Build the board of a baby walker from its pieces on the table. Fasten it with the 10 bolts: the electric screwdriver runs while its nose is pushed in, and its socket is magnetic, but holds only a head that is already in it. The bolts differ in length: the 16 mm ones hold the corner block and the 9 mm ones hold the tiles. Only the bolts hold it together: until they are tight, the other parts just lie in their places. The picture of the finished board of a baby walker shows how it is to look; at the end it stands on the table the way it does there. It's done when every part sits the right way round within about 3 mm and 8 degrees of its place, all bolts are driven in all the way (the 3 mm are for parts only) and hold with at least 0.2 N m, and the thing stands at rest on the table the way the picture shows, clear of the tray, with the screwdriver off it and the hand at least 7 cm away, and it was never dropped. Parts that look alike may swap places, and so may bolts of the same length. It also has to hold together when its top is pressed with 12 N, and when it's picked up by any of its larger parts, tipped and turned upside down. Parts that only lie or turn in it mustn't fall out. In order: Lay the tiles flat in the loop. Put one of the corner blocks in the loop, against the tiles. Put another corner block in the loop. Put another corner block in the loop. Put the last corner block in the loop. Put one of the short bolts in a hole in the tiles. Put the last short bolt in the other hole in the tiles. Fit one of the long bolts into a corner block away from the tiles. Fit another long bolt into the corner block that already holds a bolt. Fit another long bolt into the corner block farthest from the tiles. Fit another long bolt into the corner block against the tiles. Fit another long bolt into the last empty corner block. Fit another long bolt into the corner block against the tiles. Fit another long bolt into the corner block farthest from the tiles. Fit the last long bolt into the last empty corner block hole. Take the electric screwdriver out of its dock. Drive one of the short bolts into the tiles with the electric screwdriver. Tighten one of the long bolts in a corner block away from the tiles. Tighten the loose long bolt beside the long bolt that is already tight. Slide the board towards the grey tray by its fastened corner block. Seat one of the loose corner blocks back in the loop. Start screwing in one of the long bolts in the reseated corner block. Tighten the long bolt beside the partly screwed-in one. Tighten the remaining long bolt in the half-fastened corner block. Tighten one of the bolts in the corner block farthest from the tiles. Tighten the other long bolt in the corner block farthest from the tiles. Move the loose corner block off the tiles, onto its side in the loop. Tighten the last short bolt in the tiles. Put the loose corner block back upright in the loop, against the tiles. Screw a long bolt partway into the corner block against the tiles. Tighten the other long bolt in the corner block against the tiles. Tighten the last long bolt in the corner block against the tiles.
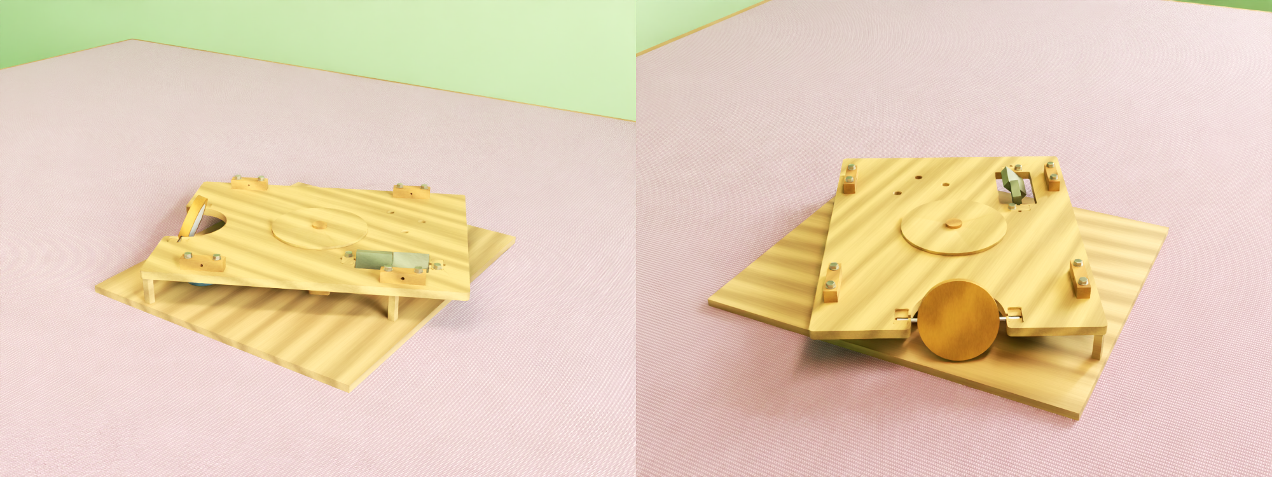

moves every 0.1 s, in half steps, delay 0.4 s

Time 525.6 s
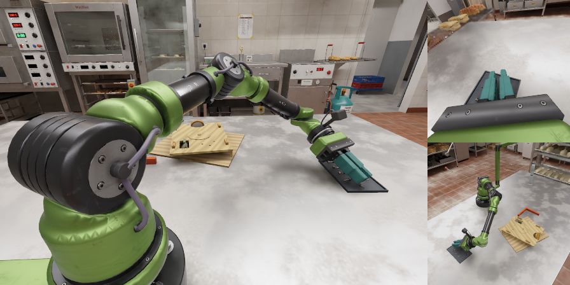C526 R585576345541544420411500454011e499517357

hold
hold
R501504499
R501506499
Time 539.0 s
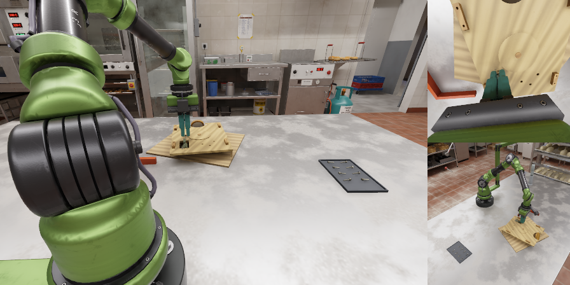C526 R470569401501600496599500513006e438476342

R500506506
R500506503
hold
hold
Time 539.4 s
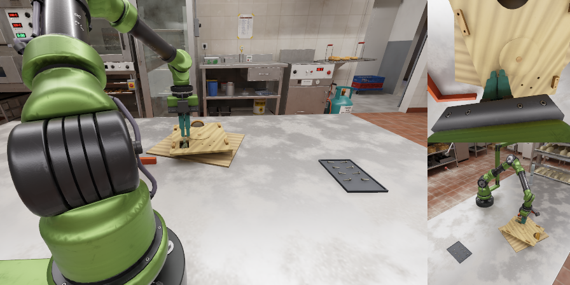C526 R470570403501600496599500513006e438478343

R500502500
hold
R500502500
R500502500
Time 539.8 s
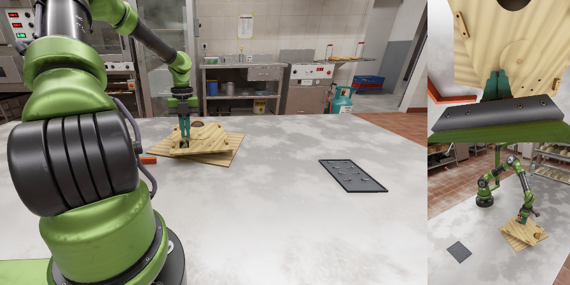C526 R470571403501600496599500513006e438479344

hold
R500502500
R500502500
R499502501
hold
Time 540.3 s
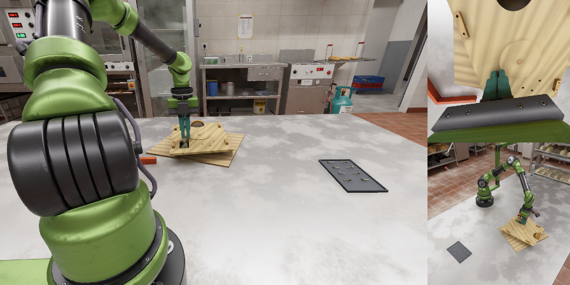C526 R470572403501600496599500513006e438479344

hold
R500500500
hold
hold
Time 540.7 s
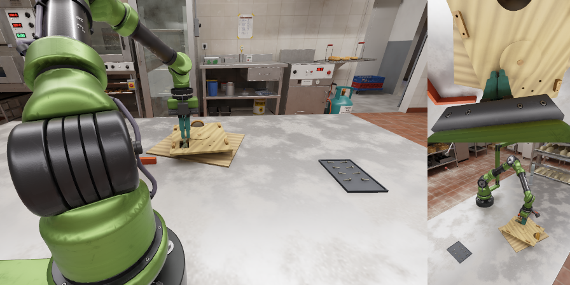C526 R470572404501600496599500513006e437479344

R500500500500500500505
hold
hold
hold
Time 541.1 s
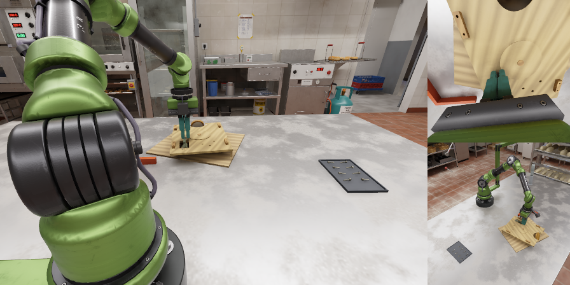C526 R470572404501600496599500513006e437479344

hold
hold
hold
hold
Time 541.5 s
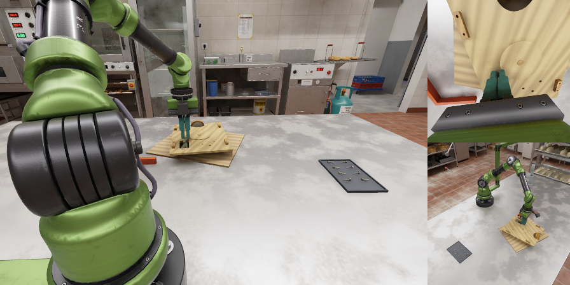C526 R470572404501600496599500513006e437479344

hold
hold
hold
hold
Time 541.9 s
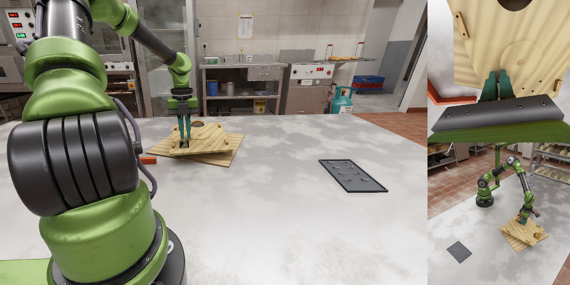C526 R470572404501600496599500513011e437479344

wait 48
R500496500
R500488500
R507478498501498499500
R518470498500496497505
R539466495497492492500
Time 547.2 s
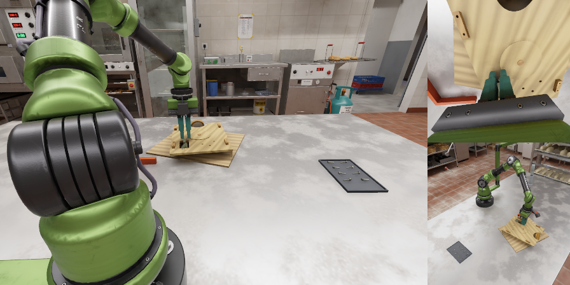C526 R470572404501600496599500513011e437479344

R561468493495488490500
R580476486494484486500
R590484482492482485500
R595490479492480485497
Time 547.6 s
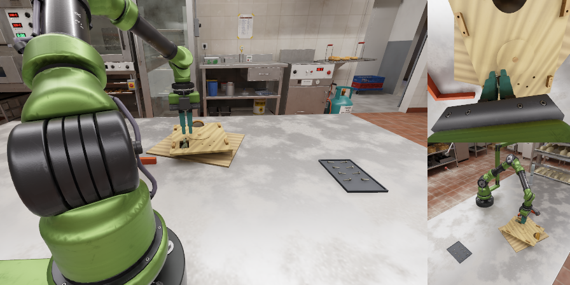C526 R473567403503600496599498515011e438477343

R597494477492478485500
R597494477491478483500
R592494476491476483507
R591496474489476485500
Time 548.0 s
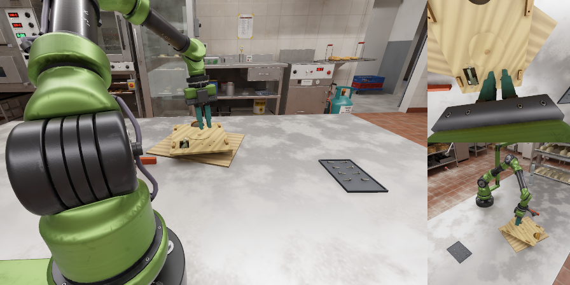C526 R490562400513599492596489527016e443476344

R589498473489474485500
R589498470490474488500
R588498466490472488500
R590496466487470488500
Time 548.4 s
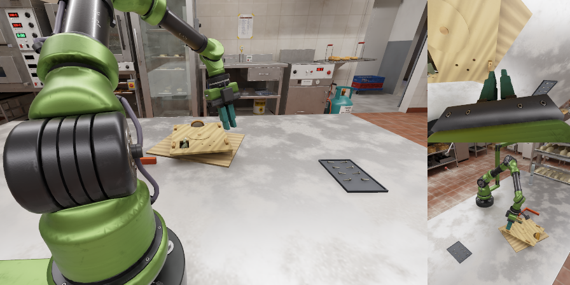C526 R510561395526596489588481544013e448477346

R590494466487470488500
R590496466487468488500
R589500467485466489500
R588502466485464489500
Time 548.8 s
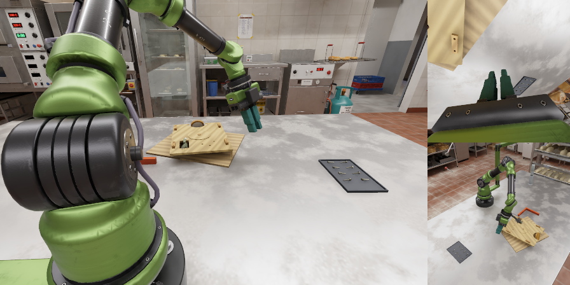C526 R529561389537592488575478562013e455477347

R586500462485462489500
R583504462484460491500
R583512462484458491500
R580520459483456490500
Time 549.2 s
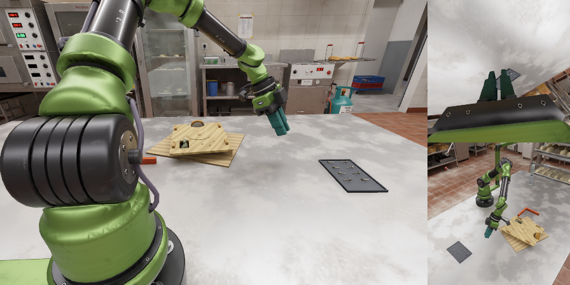C526 R549560381547587488556481581013e463476348

R575526460481456491500
R565530467484458494500
R553530475488466495500
R535524483491476495500
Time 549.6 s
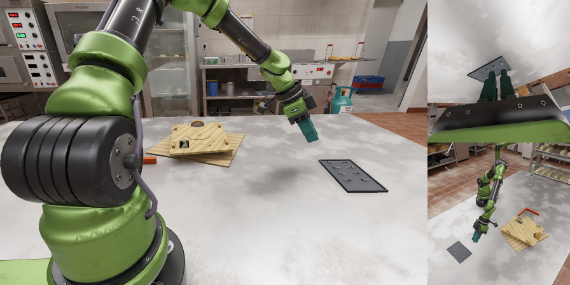C526 R567562373556583494528488595013e473476346

R518516489494486497500
R508508494499492499500
hold
hold
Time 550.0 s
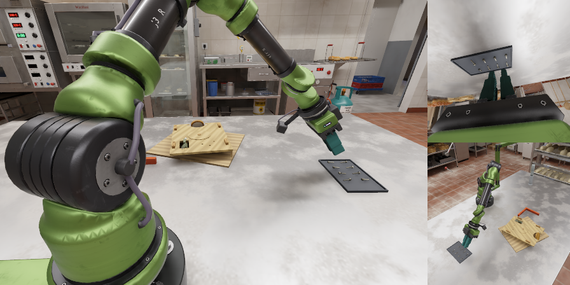C526 R579568367561579501500498600013e485476343

hold
hold
hold
hold
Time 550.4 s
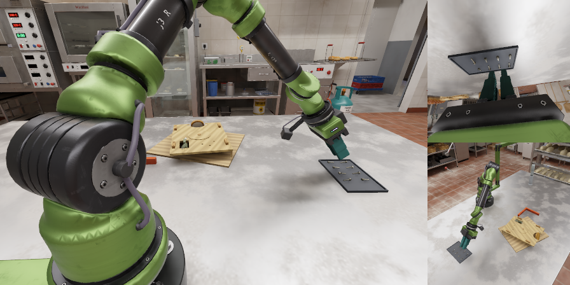C526 R581570366562579503495500600013e488477342

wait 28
R501502501
R501508501
R500516503
R500524503
R501528501
R501524501
R501516501
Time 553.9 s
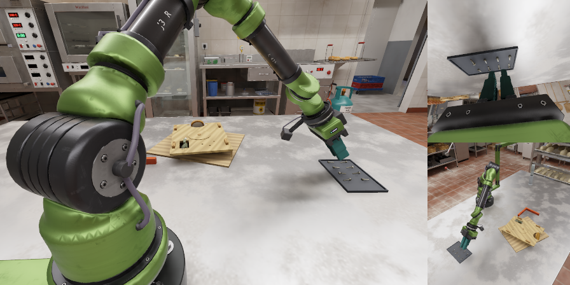C526 R581571366561579503495500600013e489477343

hold
R500502500
hold
hold
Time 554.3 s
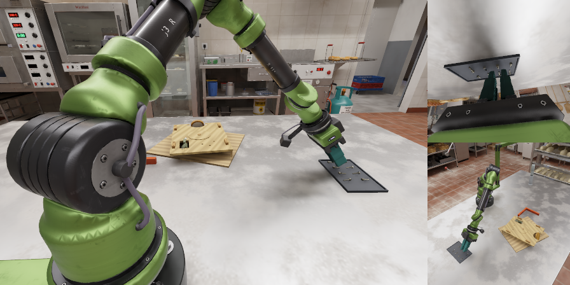C526 R582576366561579503495500600013e490481345

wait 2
R500502500
R500504500
R500508500
R501508501
R501510501
R501510499
